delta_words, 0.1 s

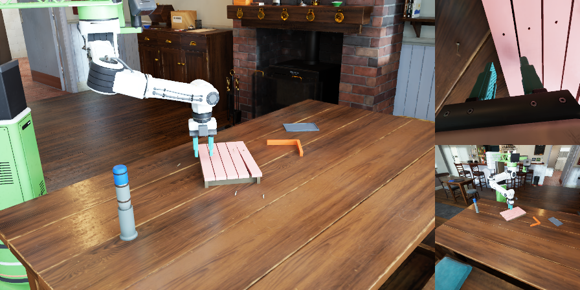R -68 563 1377, 0 100 1, 100 0 9, 42. Base. Camera 625, -1 36 93, 100 3 0

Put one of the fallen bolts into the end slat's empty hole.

R left 22 up 16 away 5 cw 7 close 24 B500500500
